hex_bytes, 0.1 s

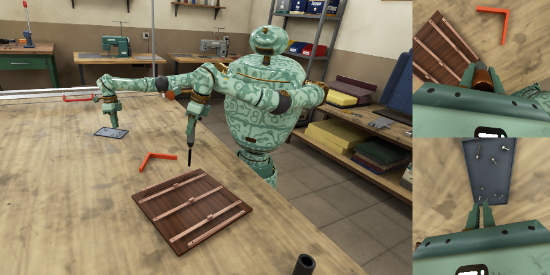R -417 537 1127, 13 99 -9, 6 9 99, 9. L -28 390 832, -21 98 6, 23 -1 97, 30. Base. Camera 598, 4 45 89, 100 -8 0

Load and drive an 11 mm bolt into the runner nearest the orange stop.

88C89080A7B083E66AE94800800800800800800FF3800800800
